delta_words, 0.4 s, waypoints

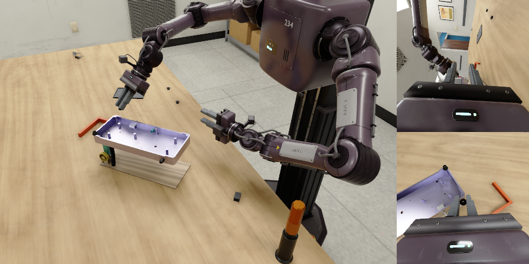R -281 604 965, -54 71 -45, -64 0 77, 16. L 23 633 937, -73 0 68, 0 100 0, 30. Base. Camera 782, 0 60 80, 100 0 0

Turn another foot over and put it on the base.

R left 19 down 12 near 17 close 16 L right 0 tipaway 0 B500500500
